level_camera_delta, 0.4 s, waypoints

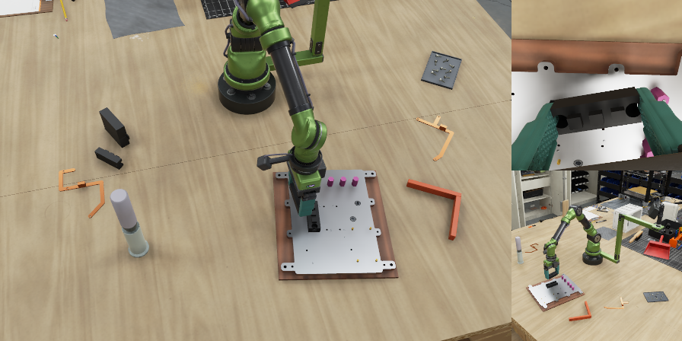R 107 949 650, -1 100 1, -23 -1 97, 76. Camera 1033, 0 79 61, 100 0 0

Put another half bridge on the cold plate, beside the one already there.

R559517481499522500490
